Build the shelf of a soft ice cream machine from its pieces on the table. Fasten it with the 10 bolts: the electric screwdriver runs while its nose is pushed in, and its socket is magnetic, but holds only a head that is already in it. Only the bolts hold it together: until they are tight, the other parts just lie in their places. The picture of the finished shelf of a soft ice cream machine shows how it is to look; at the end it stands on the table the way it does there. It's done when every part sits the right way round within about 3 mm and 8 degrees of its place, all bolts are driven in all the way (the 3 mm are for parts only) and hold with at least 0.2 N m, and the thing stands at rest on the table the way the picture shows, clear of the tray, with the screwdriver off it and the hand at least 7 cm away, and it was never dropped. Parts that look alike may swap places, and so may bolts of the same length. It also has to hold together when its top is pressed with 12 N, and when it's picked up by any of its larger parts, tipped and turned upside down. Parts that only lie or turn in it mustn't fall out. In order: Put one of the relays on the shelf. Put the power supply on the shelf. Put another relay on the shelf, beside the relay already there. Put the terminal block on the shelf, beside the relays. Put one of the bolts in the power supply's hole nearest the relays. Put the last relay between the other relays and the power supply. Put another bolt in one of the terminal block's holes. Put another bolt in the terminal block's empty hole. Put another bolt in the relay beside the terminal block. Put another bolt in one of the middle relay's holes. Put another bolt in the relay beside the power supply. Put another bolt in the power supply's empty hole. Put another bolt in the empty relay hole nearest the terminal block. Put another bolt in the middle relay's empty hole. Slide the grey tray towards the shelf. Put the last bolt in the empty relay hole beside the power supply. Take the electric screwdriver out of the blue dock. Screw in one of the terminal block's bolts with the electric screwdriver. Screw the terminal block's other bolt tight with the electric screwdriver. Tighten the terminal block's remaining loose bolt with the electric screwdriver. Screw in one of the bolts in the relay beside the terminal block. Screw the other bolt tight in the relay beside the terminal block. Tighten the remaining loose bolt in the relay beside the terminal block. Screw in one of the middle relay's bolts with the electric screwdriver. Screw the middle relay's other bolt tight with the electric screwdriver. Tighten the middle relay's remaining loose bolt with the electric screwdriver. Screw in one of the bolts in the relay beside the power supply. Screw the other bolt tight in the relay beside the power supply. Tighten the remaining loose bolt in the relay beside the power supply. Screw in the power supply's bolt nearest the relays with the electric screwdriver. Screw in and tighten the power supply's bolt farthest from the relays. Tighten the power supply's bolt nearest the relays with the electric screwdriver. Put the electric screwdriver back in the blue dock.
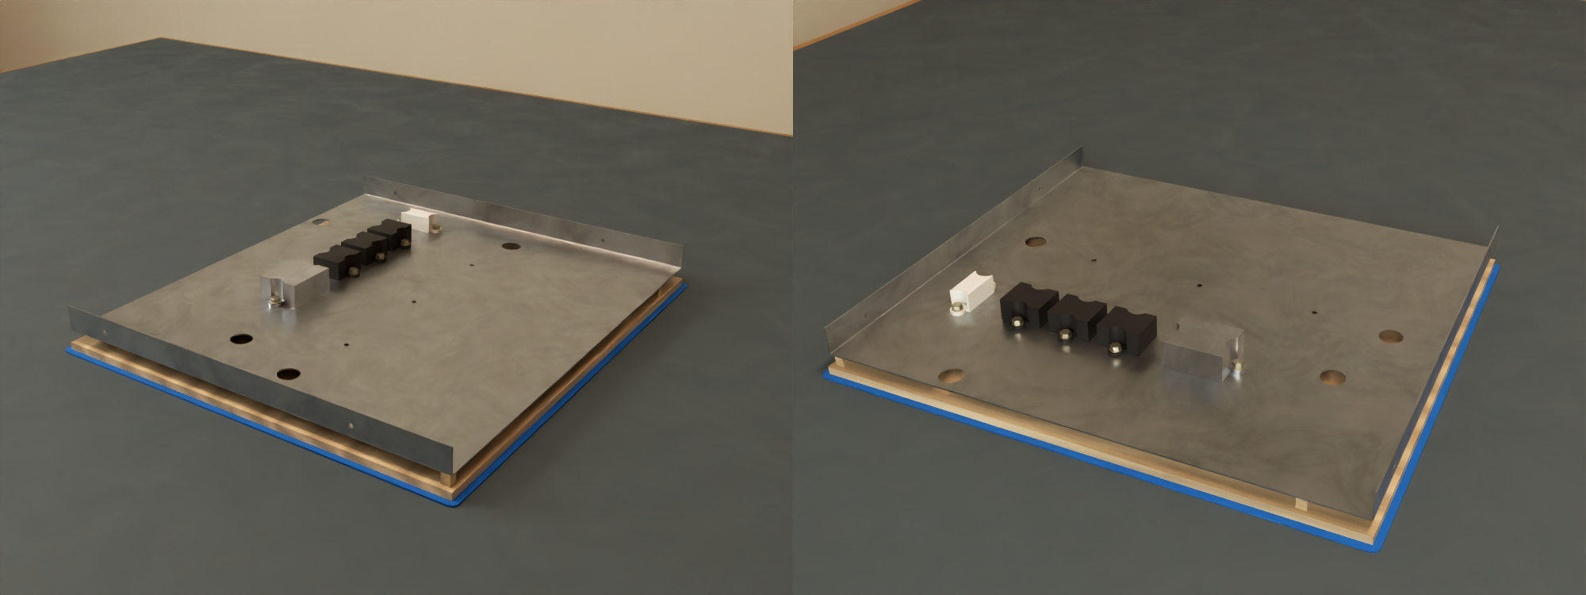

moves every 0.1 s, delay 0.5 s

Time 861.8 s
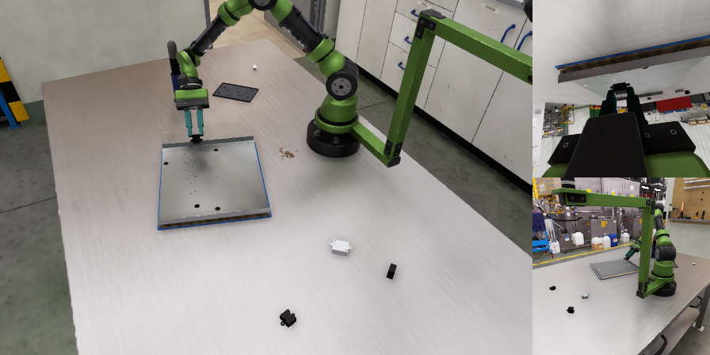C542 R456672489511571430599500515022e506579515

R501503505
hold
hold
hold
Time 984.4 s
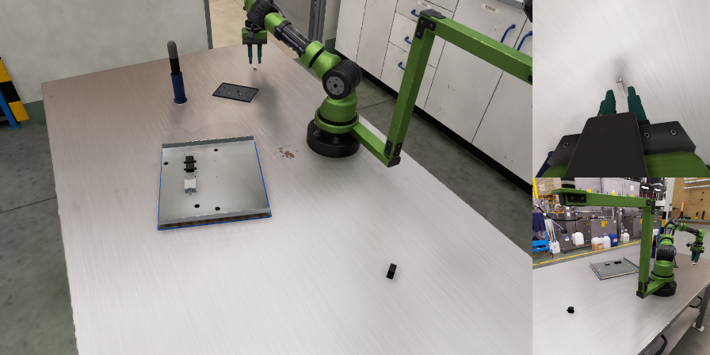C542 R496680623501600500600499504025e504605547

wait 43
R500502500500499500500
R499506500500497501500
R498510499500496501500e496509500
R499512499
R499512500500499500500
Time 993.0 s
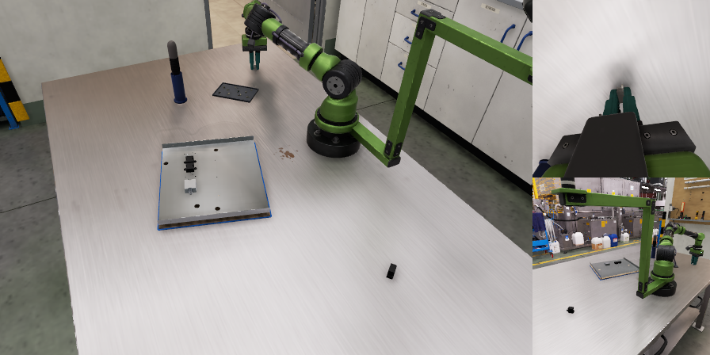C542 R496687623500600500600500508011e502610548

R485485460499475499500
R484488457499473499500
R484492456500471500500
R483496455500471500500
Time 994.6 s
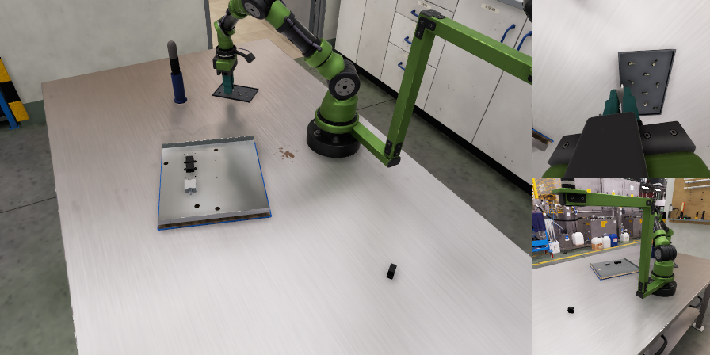C542 R472681564500600500515500599011e503581506

hold
hold
hold
hold
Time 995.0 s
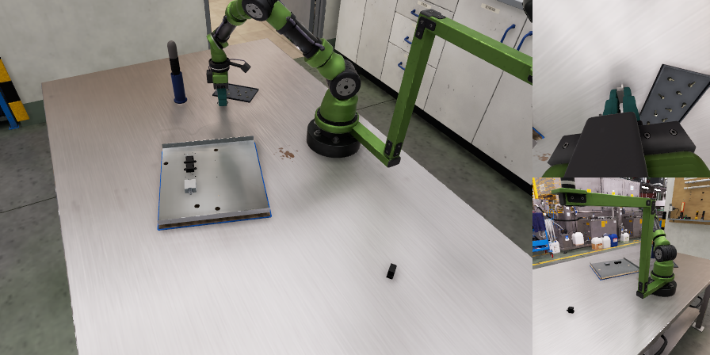C542 R469685553500600500492500600011e503581502

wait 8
R500500500500500500515
R500500500500500500513
hold
hold
R500498500500501501500
R500493500500502501500
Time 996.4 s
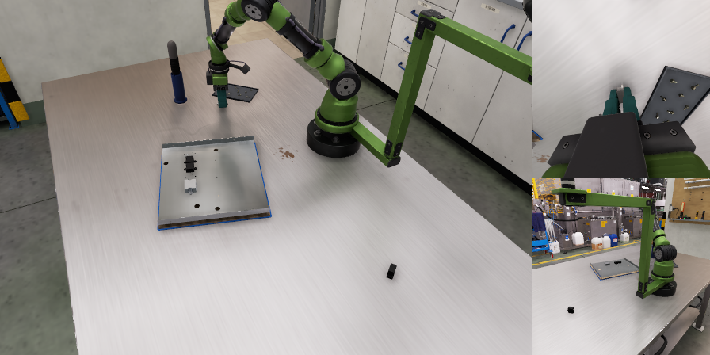C542 R468687553500600500491500600011e502581502

R499490499500507503500e505495494
R499491499501516507500
R500493500502524509500
R500493500502527510500
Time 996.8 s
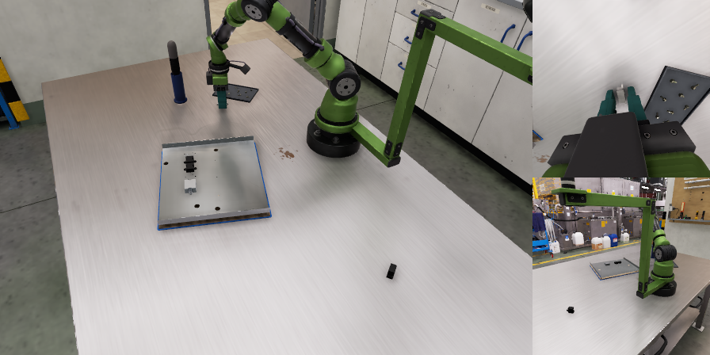C542 R468687553500600500491500600024e502581502

R500494500503528511525
R500495500504528511500
R500496500505528510500e506498478
R500496500506528509500
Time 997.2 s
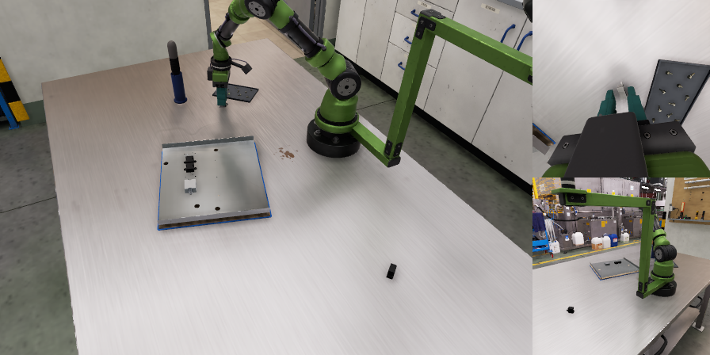C542 R468683553493600502509499600024e505579500

R500497500507528508500
R500497500508528508500
R500498500509528507500
R501499500509528506500e491537449
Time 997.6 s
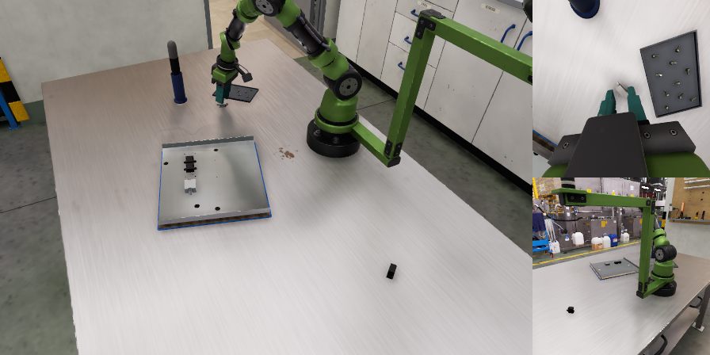C542 R468681553481598511544499590024e509575494

R500498500510527505500
R499498500510527505500
R499499500509524504500
R501500500507518502500
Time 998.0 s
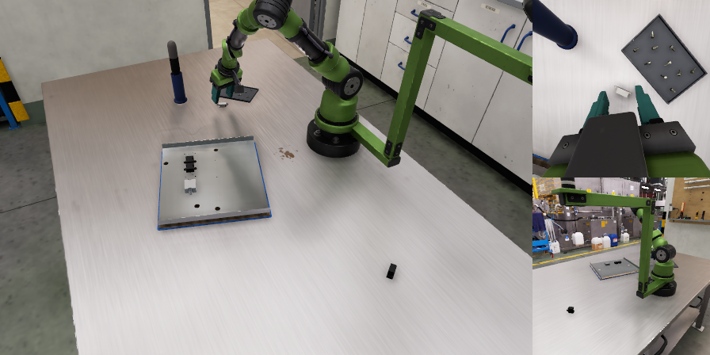C542 R468679553478592533581499559049e510578481

R501500499504510501500
hold
R500500500500501500500
hold
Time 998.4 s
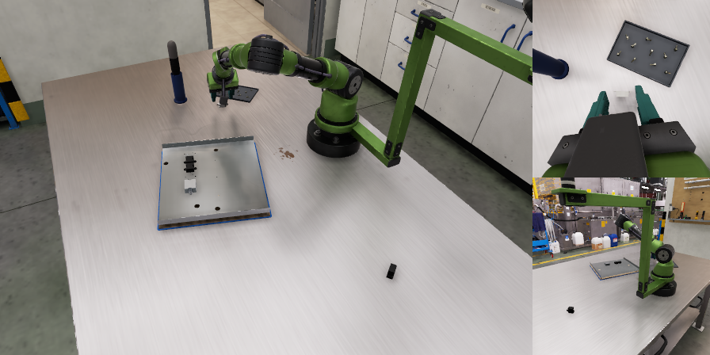C542 R468678553489584553598499522049e506597459

hold
hold
R500500500
hold
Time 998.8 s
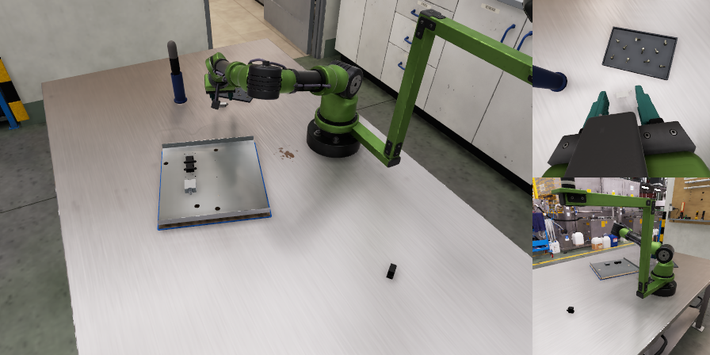C542 R468678552495581558600500509049e505609452

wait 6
R500503500
R500508500
R500512500
R500515499500501501500
R500513500
R500509500
R500505500
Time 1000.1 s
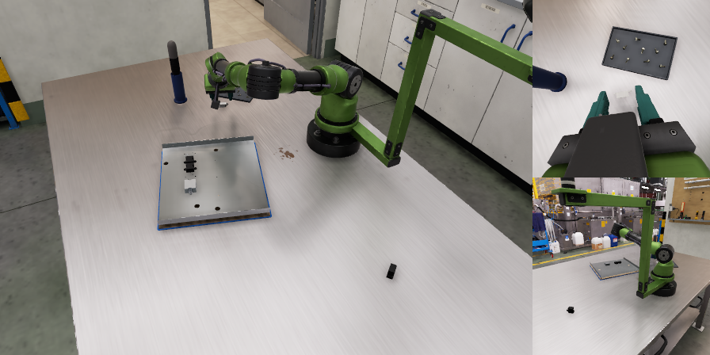C542 R468679552495581558600500509049e505609453

hold
R500500500
R500500500500500500493
hold
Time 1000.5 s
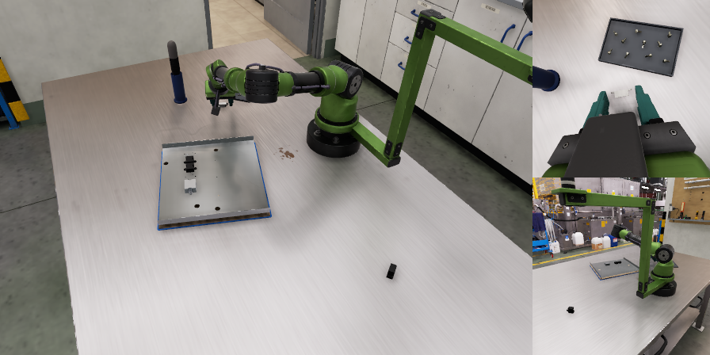C542 R468684552495581558600500508049e503612453

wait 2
R500500500500500500493
hold
R500500500500500500493
hold
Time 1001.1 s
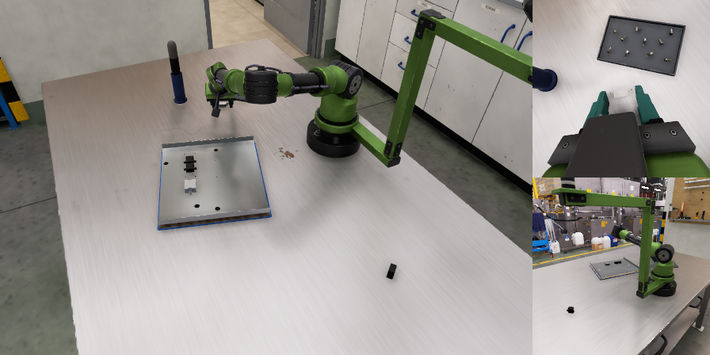C542 R468685552495581558600501508049e503612453

R500500500500500500493
hold
R500500500500500500493
hold
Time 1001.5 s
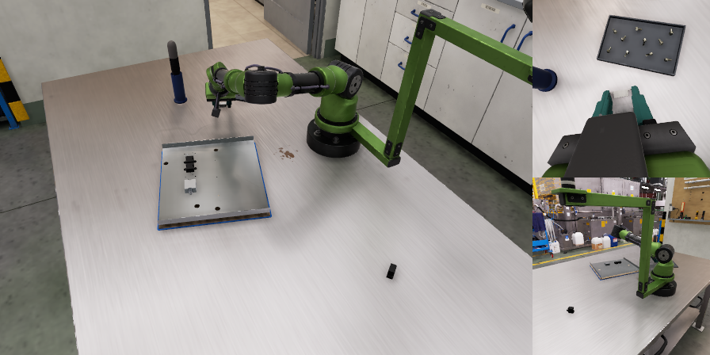C542 R468685552495581558600501508037e503612453

R500500500500500500493
hold
hold
hold
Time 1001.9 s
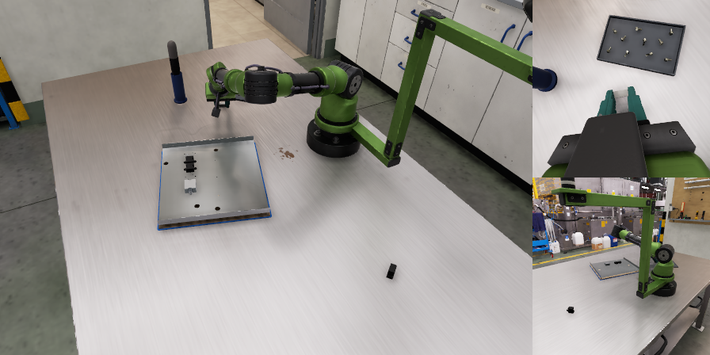C542 R468685552495581558600501508025e503612453

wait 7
R500499500
R500494500498500499500
R500490500495500499500
R499490500485500499500
R500493501474500498500e488456549
R500494501468499497500
R500495501467499497500
R499498501467500497500
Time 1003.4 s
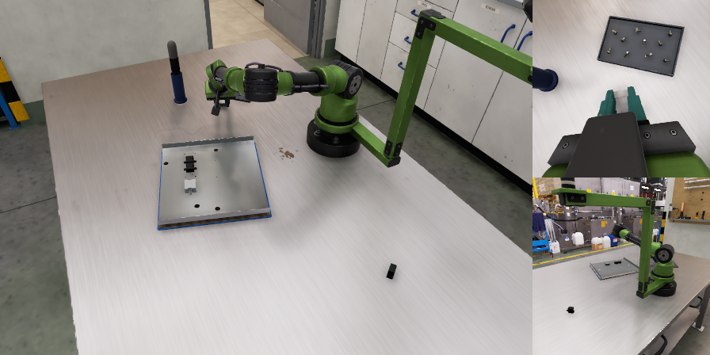C542 R468684552495582557600500508024e503611454

R500501500467500497500
R500504500467500497500
R500506501468500497500
R500507501469500497500
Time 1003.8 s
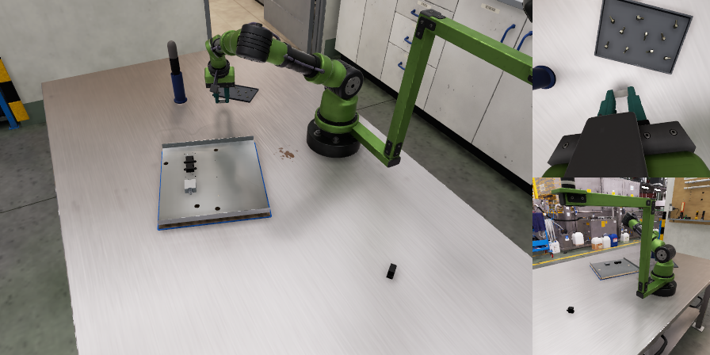C542 R468681553498598521600500508024e499595472

R500506501472500498500
R500507501482501499500
R500507500491501500500
R500505499497500500500
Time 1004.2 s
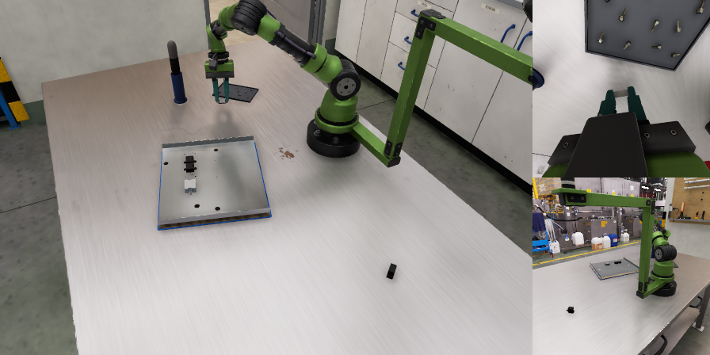C542 R468682553503596473600500509024e495590502

hold
hold
hold
hold
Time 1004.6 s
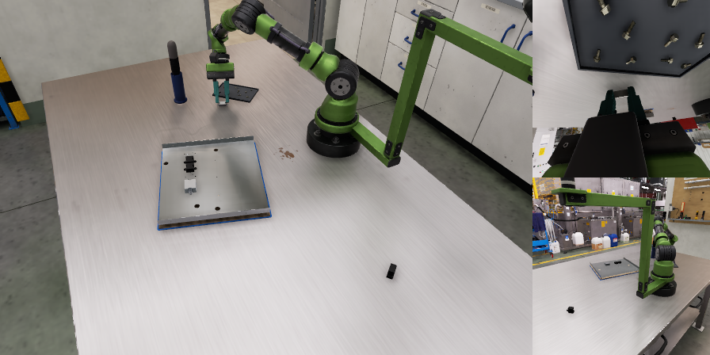C542 R468685553505581442600500509024e494598525

hold
hold
hold
hold
hold
hold
R500501500501500500525
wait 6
R500496500
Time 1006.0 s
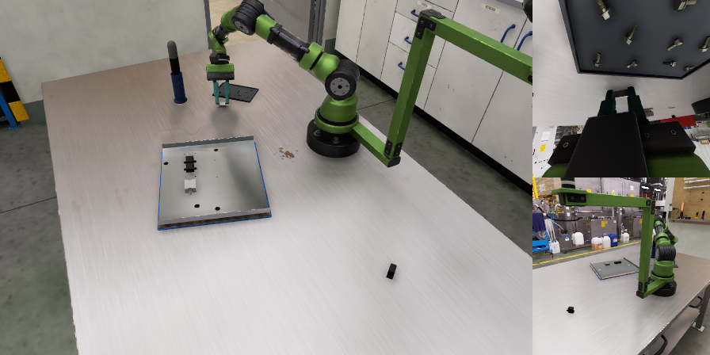C542 R468685553505580441600500509029e494600527

R501491500501498500500
R501490500504490501500e500495492
R501492500507481503500
R500495499509475505500
R500496500509473506500
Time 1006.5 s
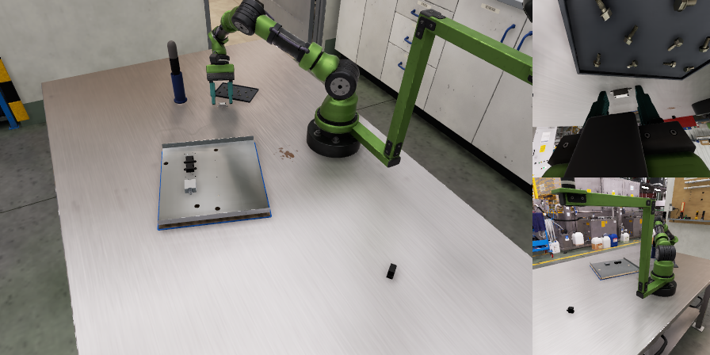C542 R468686553505581441600500509049e494600526

R500497500510472506500
R500497500510472506493
R500497500509472507500
R499498501508472508500
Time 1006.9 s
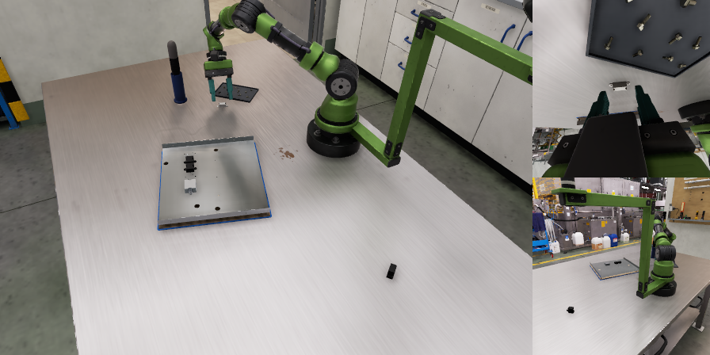C542 R469682553513585449596502528049e494597523

R499498501507472509493
R500499501506472509500e510485485
R500499500505472510493
R500500500504472511500
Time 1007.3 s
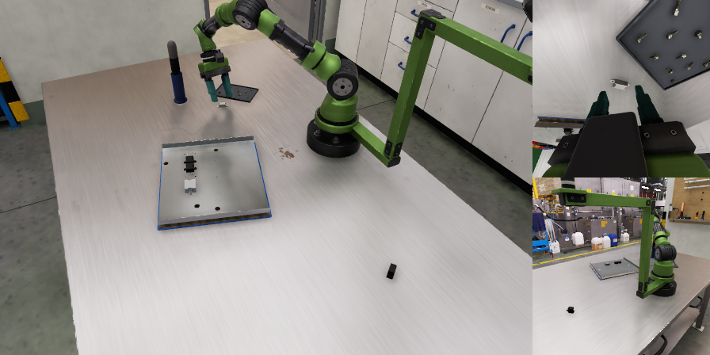C542 R468680553522593470576503565049e496592515

R499500500504473511497
R499500500503474510500
R500500499502479508500
R500500500502485506500
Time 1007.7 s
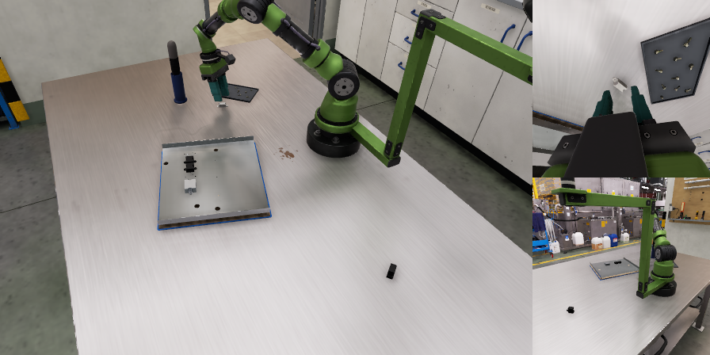C542 R468680553518598488541503591030e500585509

R500499500501492504500
hold
R500500500500500500500
hold
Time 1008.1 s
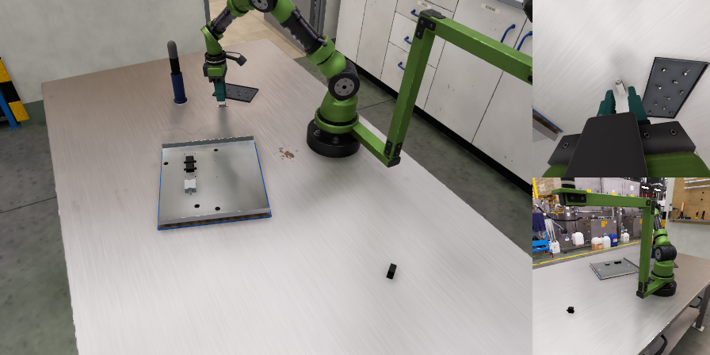C542 R468680553505600498501502600026e506577507

hold
hold
hold
hold
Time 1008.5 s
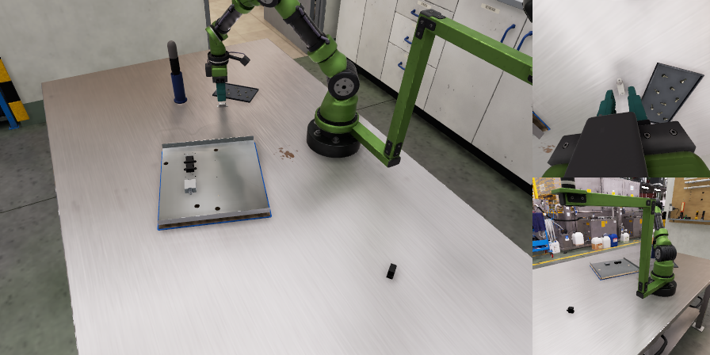C542 R468679553500600500491500600026e510575508

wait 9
R500503500
R500508500500499500500
R501512500
R501514500500499500500
R500513499
R500509499500499500500
R501505500
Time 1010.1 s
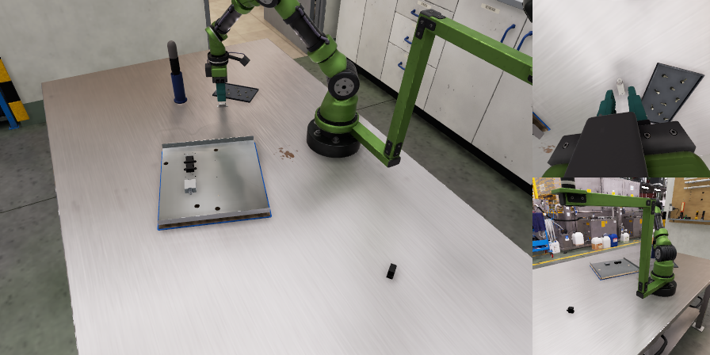C542 R468680553500600500491500600026e509575508

hold
hold
R499499500500500500493
hold
